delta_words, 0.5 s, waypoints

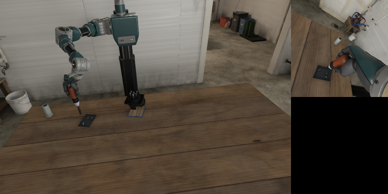R -455 545 872, 0 100 0, -94 0 34, 26, tips 15 24 125, 23 66 125, 6 65 125, -10 43 56, -22 42 51. Base. Camera 761, -3 56 83, 100 6 0

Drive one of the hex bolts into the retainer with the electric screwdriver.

R right 1 down 34 tipaway 0 close 15t502532489i498483494m499486494r500500500l501499500 B500500500
